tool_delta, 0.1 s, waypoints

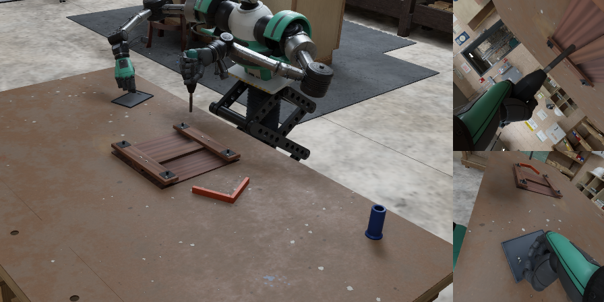R -317 937 2245, 22 97 9, 16 6 -99, 0, tips 17 36 107, 18 58 108, 6 44 74, -10 41 66, -21 39 60. L -79 694 1794, -5 10 -99, 98 -20 -7, 0, tips 37 -65 102, 20 -35 72, 5 -34 71, -9 -29 69, -21 -28 67. Base. Camera 1714, 2 47 88, 100 -5 0

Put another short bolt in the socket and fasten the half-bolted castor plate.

R500500501500500500501t500500500i500499500m500500500r500500500l500500500 L499500499501501500500t498494497i501491480m500489483r499489481l499487479 B500500500
